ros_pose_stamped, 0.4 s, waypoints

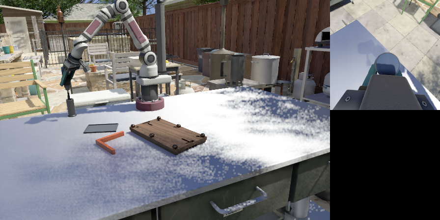R -71 -450 185, -43 -39 -82, -67 74 0, 34. Camera 1343 -471 444, -88 37 -31, 40 92 -3
pose: {position: {x: -0.0709, y: -0.4501, z: 0.1846}, orientation: {x: 0.342, y: -0.889, z: 0.109, w: 0.283}}
gripper: {position: 0.0337}

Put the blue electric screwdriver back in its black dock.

pose: {position: {x: -0.0706, y: -0.4493, z: 0.1400}, orientation: {x: 0.343, y: -0.889, z: 0.110, w: 0.281}}
gripper: {position: 0.0000}
